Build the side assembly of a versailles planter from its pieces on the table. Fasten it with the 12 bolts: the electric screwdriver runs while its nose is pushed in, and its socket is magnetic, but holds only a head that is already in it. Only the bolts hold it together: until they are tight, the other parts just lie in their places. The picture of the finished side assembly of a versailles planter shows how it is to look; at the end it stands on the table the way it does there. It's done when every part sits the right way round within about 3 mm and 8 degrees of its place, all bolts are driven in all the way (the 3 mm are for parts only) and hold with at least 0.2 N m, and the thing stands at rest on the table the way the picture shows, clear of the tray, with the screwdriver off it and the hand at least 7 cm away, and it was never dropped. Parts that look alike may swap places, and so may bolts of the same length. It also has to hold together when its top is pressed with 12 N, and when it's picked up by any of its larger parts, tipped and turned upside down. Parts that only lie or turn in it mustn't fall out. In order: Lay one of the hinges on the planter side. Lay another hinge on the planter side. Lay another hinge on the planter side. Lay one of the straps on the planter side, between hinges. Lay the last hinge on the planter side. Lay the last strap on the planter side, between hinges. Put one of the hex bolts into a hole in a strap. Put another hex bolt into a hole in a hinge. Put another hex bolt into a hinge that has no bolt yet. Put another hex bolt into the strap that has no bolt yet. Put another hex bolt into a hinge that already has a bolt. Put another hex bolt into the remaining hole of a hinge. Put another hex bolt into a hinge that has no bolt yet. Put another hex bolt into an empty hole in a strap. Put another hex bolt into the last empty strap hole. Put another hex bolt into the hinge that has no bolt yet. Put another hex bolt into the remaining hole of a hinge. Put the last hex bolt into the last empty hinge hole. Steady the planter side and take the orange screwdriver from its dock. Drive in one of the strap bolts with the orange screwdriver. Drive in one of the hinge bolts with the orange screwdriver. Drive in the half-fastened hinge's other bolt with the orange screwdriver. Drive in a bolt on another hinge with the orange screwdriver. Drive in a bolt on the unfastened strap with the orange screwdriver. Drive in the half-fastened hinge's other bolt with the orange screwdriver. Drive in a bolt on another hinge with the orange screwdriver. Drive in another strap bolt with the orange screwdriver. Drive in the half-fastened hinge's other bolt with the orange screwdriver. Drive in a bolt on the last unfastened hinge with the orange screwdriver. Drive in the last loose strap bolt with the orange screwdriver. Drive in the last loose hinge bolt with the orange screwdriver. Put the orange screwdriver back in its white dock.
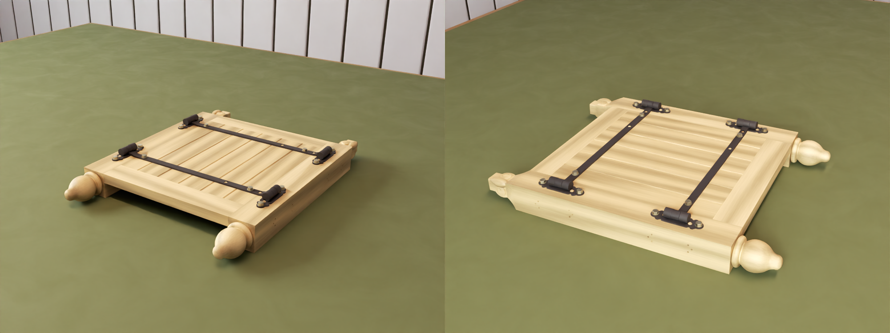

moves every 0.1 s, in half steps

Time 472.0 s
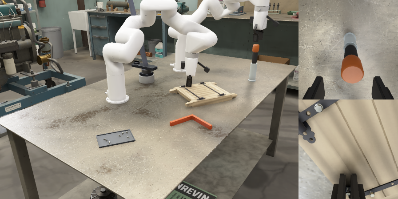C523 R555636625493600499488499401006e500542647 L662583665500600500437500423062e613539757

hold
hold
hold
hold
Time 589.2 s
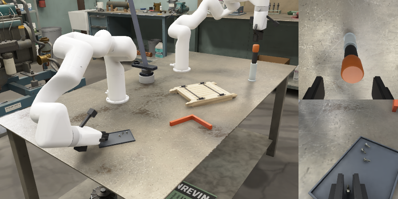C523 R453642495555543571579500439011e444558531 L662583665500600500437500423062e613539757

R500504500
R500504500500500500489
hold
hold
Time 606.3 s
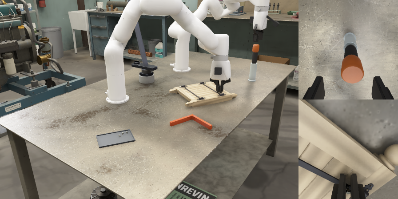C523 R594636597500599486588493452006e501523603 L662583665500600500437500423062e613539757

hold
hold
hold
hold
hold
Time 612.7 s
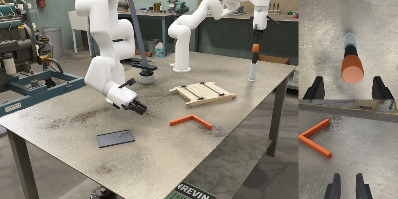C523 R489627520582543462458500409020e450507591 L662583665500600500437500423062e613539757

R414524438500536500500
R416528440500536500500
R429528450500532500500e542520435
R445526461500524500500
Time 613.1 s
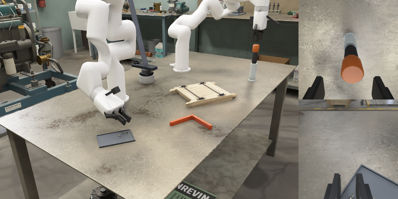C523 R473632508570544443437500423020e458510579 L662583665500600500437500423062e613539757

R463520471500516500500
R476520481500512500500
R488518490500508500500
R492514494
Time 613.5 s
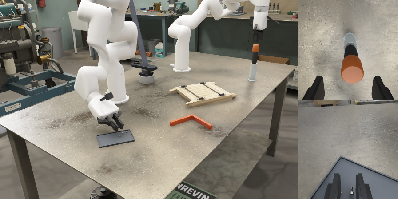C523 R467636503564544437430501429020e463513570 L662583665500600500437500423062e613539757

R498508496
R500506500
hold
R500500500
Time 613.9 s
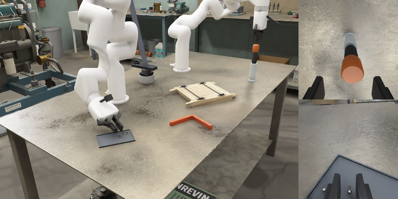C523 R466638503564544437429500429020e464514568 L662583665500600500437500423062e613539757

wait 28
R500500500500502500491
R500502500500506500500
R500506500500508500500
R502512498500510500500
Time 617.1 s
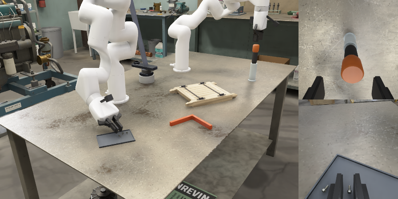C523 R466638502562544434427500432010e464514568 L662583665500600500437500423062e613539757

R500514498500508500500
R500514500
R498512500
R500510500
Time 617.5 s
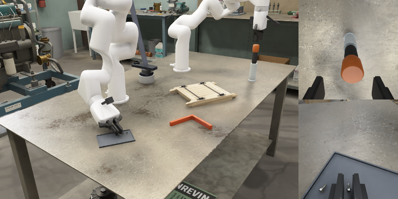C523 R466641502560544432425500434011e466516565 L662583665500600500437500423062e613539757

R498506498
R502500496
R502502496
R502502496
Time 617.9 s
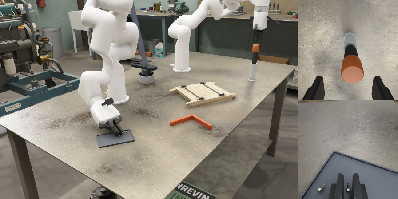C523 R466642502559543432425500434011e466517564 L662583665500600500437500423062e613539757

R502504498
R502504500
R502504500500500500489
hold
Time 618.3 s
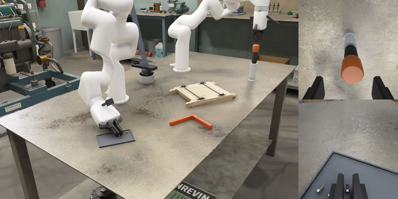C523 R466642501559543432425500434011e467517564 L662583665500600500437500423062e613539757

hold
hold
hold
hold
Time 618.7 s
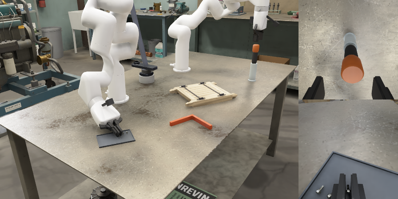C523 R467642501559543432425500434006e467518563 L662583665500600500437500423062e613539757

hold
hold
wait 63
R502494502
R504480504
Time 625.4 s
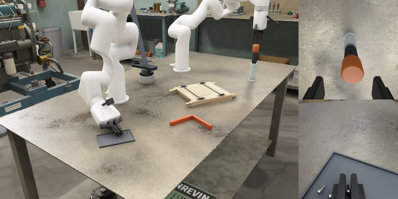C523 R467641502559543432425500434006e467517564 L662583665500600500437500423062e613539757

R516464510500494500500
R535454521500486500500
R557454537500478500500
R575456550500472500500
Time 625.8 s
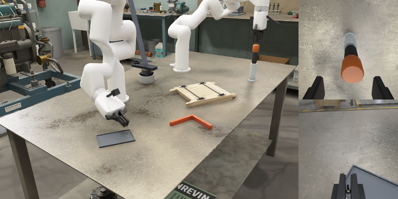C523 R474633506565543437431500428006e459510578 L662583665500600500437500423062e613539757

R587464558502466500500
R591466560502464500500
R596472562500464502500
R592478564500464502500
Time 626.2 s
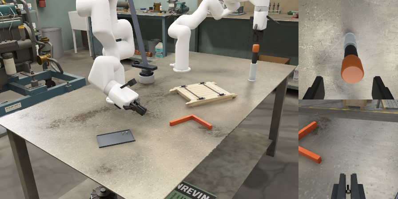C523 R492626518578544455450500413006e448506594 L662583665500600500437500423062e613539757

R594480564502464506500
R589484560504466510500
R593486558504466514500
R595486556504466516500
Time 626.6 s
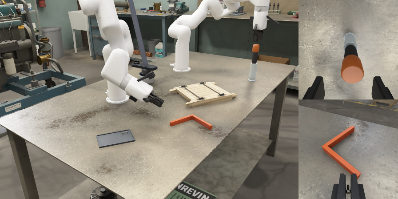C523 R514622533584551480477499403006e443507601 L662583665500600500437500423062e613539757

R597486556504466520500
R593488556503466524500
R593490560501466526500
R594492562501468528500
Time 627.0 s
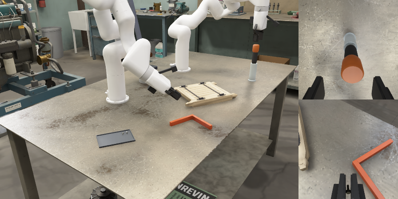C523 R534620545576565501502499400006e446506601 L662583665500600500437500423062e613539757

R592498562499470528500
R594498562495468530500
R586502560493470530500
R592498564491468530500
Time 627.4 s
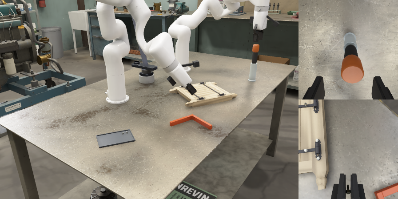C523 R553620558558581513525498403006e456506599 L662583665500600500437500423062e613539757

R587500560489470532500
R589498558487470532500
R589500558485470532500
R592504562483468532500
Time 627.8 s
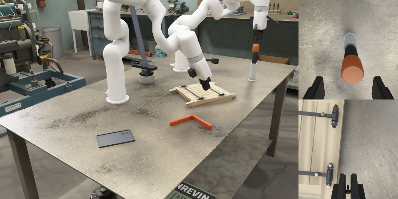C523 R572620571534593515546497411006e469508596 L662583665500600500437500423062e613539757

R588508562481468532500
R584512560477470533500
R577516554475472529500e590538516
R575520554475472527500
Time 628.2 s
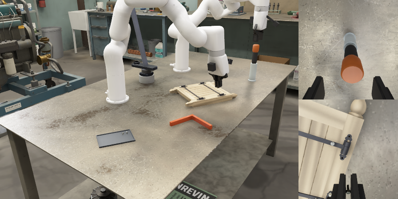C523 R588622582512599506563497423006e488514596 L662583665500600500437500423062e613539757

R563522542479476523500
R549520533482482516500
R531516521486488510500
R522514515490492506500 L500500500
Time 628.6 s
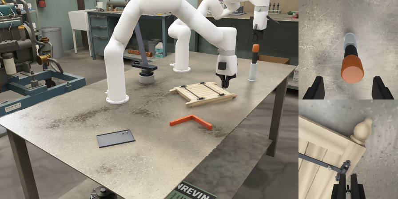C523 R599627590498600492574496433006e501523601 L662583665500600500437500423062e613539757

R512514510494496504500
R504514504
R502508504500498500500
hold
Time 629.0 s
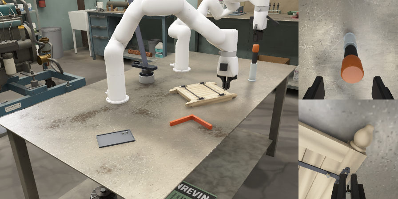C523 R600629591497599490575496434006e504525602 L662583665500600500437500423062e613539757

hold
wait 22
R500502500
R502506502498500502500
R504508504
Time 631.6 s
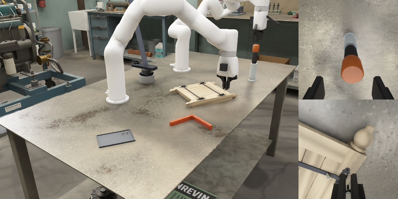C523 R600630591497599490576496435006e504525602 L662583665500600500437500423062e613539757

R506510506
R506508504498500500500
R502510504
R502510506
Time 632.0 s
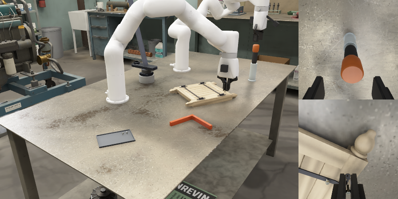C523 R601632592496599489576496435006e506527602 L662583665500600500437500423062e613539757

R504510502
R502512502
R500510502
R500506500
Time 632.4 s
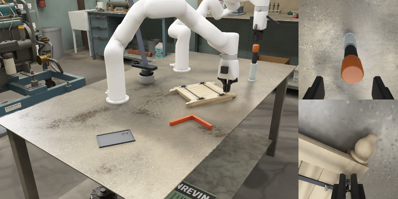C523 R601634592496599489576496435006e507528602 L662583665500600500437500423062e613539757

R500506500
R500506500
hold
hold
R500502500
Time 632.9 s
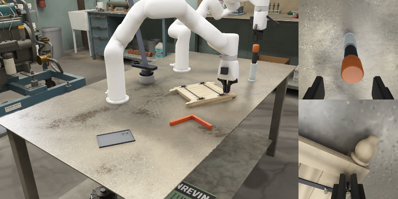C523 R601635593496599489576496435006e507528602 L662583665500600500437500423062e613539757

hold
hold
R500502500
hold
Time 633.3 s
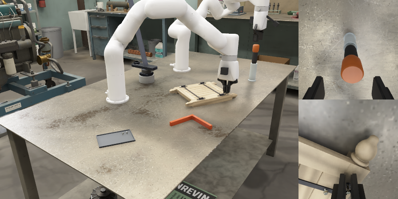C523 R601635593496599489576496435006e507528602 L662583665500600500437500423062e613539757

hold
R500502498
R500504498
R500506498
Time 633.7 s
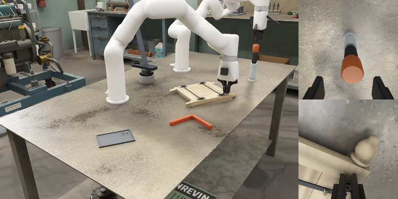C523 R601636592496599489576496435006e508529602 L662583665500600500437500423062e613539757

R500506500
R500504500
R500504500
hold
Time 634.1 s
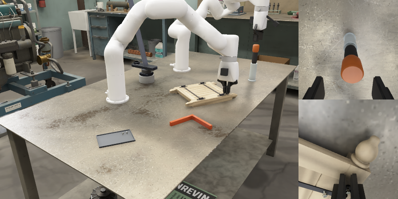C523 R601636592496599489576496435006e508529602 L662583665500600500437500423062e613539757

hold
hold
hold
hold
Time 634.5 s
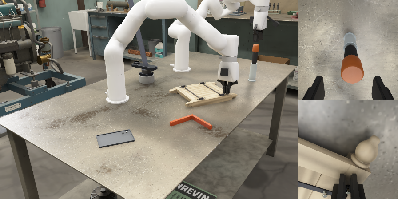C523 R601636592496599489576496435006e508529602 L662583665500600500437500423062e613539757

hold
hold
hold
hold
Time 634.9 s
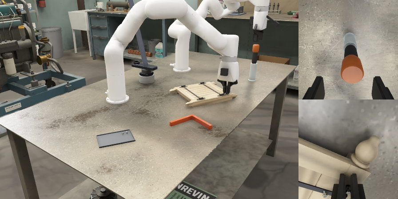C523 R601636592496599489576496435006e508529602 L662583665500600500437500423062e613539757

hold
hold
hold
hold
hold
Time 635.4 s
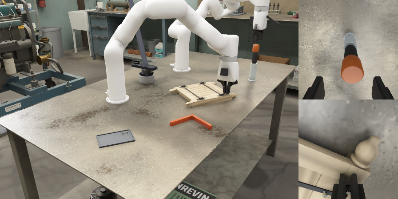C523 R601636592496599489576496435006e508529602 L662583665500600500437500423062e613539757

hold
hold
hold
hold
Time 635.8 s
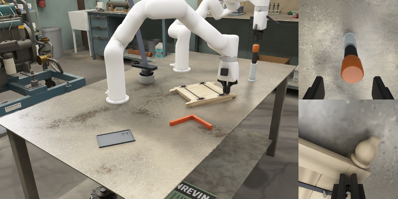C523 R601636592496599489576496435006e508529602 L662583665500600500437500423062e613539757

hold
hold
hold
hold
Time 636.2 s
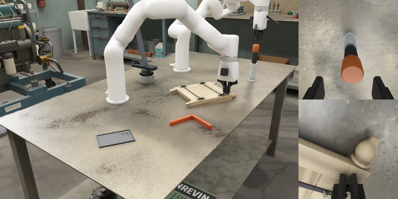C523 R601636592496599489576496435006e508529602 L662583665500600500437500423062e613539757

hold
hold
hold
hold
hold
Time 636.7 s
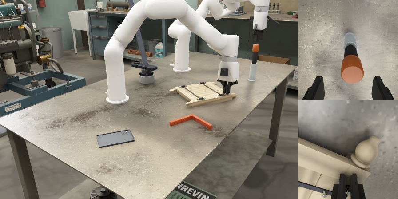C523 R601636592496599489576496435006e508529602 L662583665500600500437500423062e613539757

hold
hold
hold
hold
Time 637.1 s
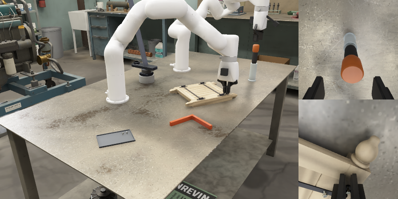C523 R601636592496599489576496435006e508529602 L662583665500600500437500423062e613539757

hold
hold
hold
hold
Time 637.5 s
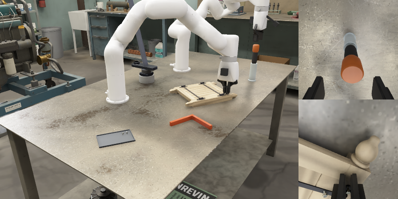C523 R601636592496599489576496435006e508529602 L662583665500600500437500423062e613539757

hold
hold
hold
hold
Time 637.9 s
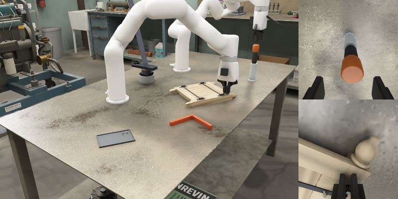C523 R601636592496599489576496435006e508529602 L662583665500600500437500423062e613539757

hold
hold
hold
hold
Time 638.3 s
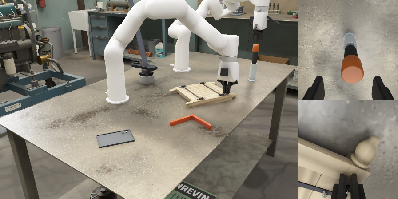C523 R601636592496599489576496435006e508529602 L662583665500600500437500423062e613539757

hold
hold
hold
hold
hold
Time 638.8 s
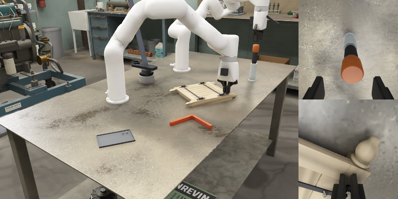C523 R601636592496599489576496435006e508529602 L662583665500600500437500423062e613539757

hold
hold
hold
hold
hold
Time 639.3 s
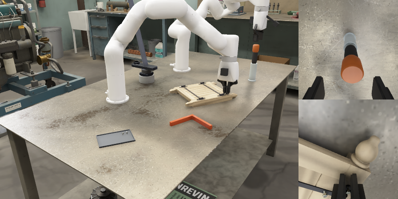C523 R601636592496599489576496435006e508529602 L662583665500600500437500423062e613539757

hold
hold
hold
hold
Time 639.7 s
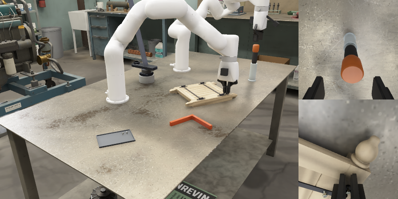C523 R601636592496599489576496435006e508529602 L662583665500600500437500423062e613539757

hold
hold
hold
hold
hold
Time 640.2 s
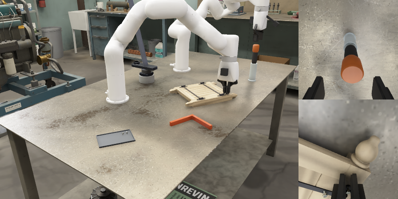C523 R601636592496599489576496435006e508529602 L662583665500600500437500423062e613539757

hold
hold
hold
hold
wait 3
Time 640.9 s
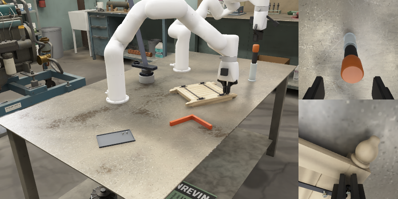C523 R601636592496599489576496435006e508529602 L662583665500600500437500423062e613539757

hold
hold
hold
hold
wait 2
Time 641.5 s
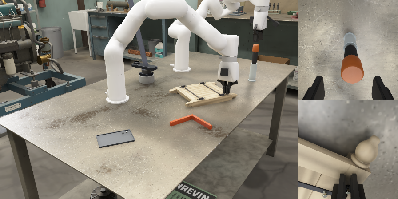C523 R601636592496599489576496435006e508529602 L662583665500600500437500423062e613539757

hold
hold
hold
hold
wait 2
